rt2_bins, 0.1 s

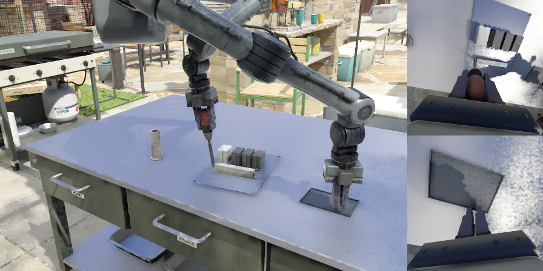R 559 -247 35, 0 0 -100, 99 -12 0, 9. L 192 31 172, 14 -6 -99, 90 -41 15, 34. Base. Camera 212 -1180 601, -2 93 -36, 100 1 -3

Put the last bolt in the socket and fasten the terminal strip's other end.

0 128 128 128 128 128 128 229 128 128 127 128 128 128 228 128 128 128
